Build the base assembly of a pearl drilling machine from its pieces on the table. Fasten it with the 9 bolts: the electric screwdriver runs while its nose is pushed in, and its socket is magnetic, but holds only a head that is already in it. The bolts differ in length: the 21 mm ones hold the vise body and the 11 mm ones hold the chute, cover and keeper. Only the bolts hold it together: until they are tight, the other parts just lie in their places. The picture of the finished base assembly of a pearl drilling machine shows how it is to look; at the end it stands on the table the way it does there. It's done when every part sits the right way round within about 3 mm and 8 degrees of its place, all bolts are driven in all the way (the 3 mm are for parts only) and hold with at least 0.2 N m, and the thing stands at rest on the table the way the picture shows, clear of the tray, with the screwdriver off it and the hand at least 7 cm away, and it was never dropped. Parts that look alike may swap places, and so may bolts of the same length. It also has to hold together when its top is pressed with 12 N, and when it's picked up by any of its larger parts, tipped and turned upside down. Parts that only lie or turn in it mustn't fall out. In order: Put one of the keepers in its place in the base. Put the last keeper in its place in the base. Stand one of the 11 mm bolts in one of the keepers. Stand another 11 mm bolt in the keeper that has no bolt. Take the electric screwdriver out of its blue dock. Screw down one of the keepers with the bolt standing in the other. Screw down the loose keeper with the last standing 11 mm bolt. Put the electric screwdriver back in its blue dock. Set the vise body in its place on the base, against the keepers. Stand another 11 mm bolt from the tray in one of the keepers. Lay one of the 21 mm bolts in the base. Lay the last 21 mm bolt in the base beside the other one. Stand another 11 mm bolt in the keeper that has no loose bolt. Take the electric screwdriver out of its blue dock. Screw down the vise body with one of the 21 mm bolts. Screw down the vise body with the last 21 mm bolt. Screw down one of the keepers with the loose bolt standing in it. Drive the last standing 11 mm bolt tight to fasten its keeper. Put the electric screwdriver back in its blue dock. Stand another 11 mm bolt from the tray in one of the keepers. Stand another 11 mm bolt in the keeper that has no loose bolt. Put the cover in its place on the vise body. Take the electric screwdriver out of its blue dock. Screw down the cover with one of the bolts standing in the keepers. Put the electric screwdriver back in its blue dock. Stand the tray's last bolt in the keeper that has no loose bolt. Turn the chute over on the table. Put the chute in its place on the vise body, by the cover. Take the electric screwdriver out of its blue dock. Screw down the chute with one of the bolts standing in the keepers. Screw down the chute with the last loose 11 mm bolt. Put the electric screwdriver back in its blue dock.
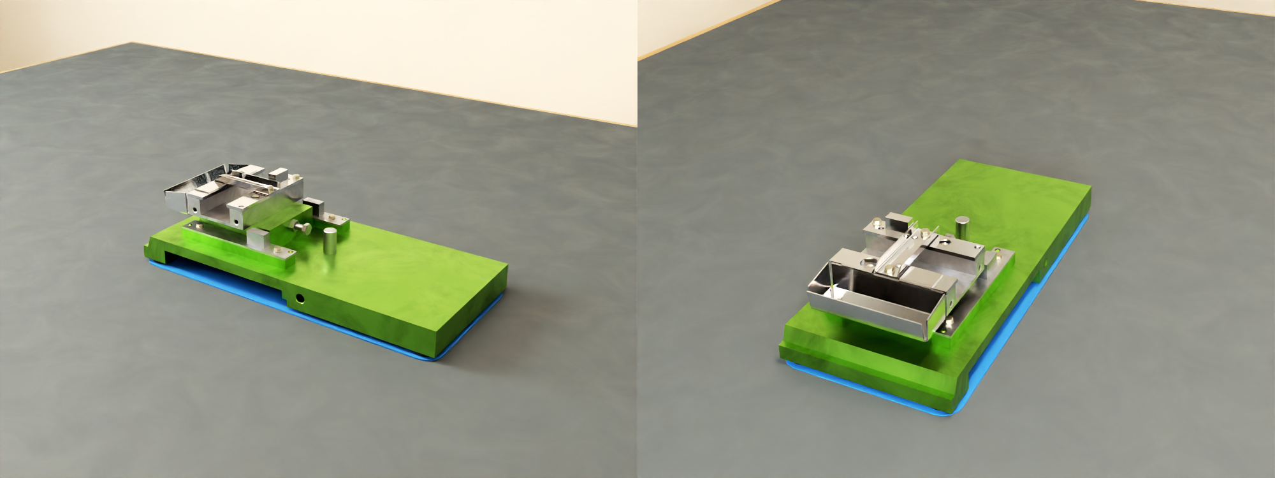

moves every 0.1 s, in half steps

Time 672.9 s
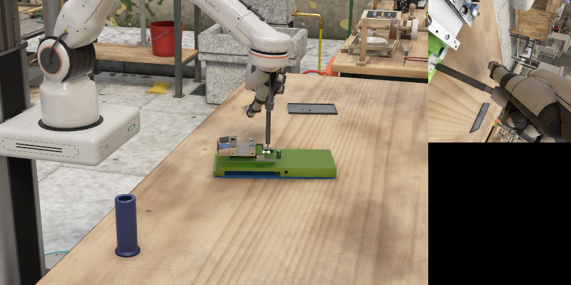C519 R553624683568545558429519568000t593635613i531549592m508549579r483549574l460556585e455532671

R497498503
R497500503
R498500499502500501500
R499496493508500501500
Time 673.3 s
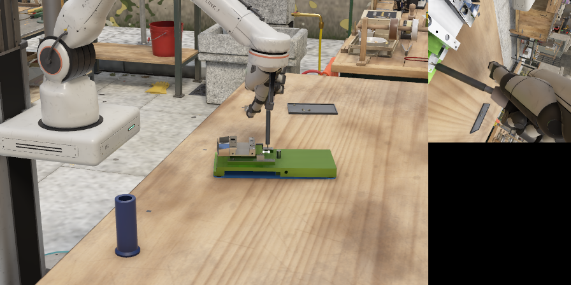C519 R552624683568545558429519568000t593635613i531549592m508549579r483549574l460556585e456532671

R498492484515500500500
R499494478520500500500
R497496475520500500500
R499496478518500499500
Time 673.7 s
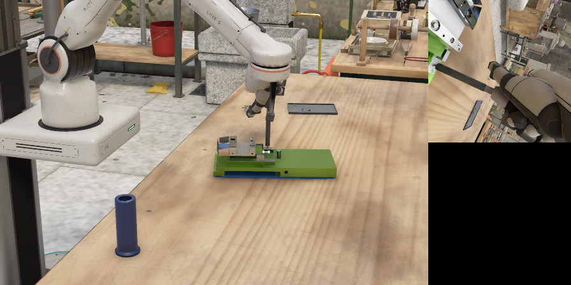C519 R552622679568538563429511570000t593635613i531549592m508549579r483549574l460556585e459537666

R499496478520500500500
R499498478520500500500
R499498478517500501500
R497500488512500498500
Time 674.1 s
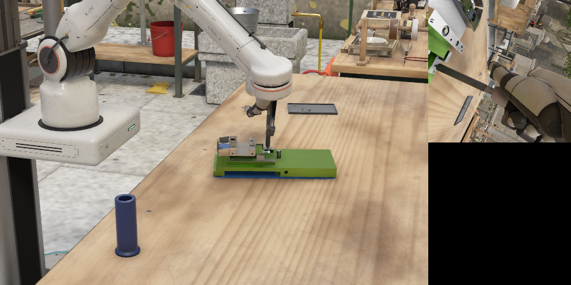C519 R552621675568530567429502571000t593635613i531549592m508549579r483549574l460556585e462542660

R497502497
hold
hold
hold
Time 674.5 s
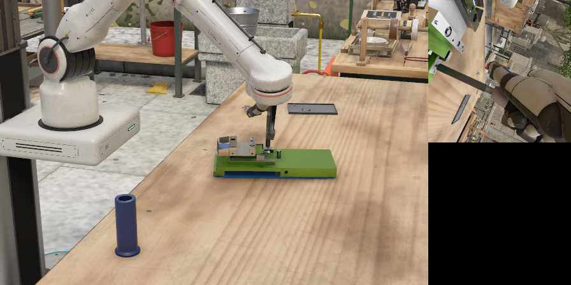C519 R552621674568528568429501571000t593635613i531549592m508549579r483549574l460556585e462543660

hold
hold
hold
hold
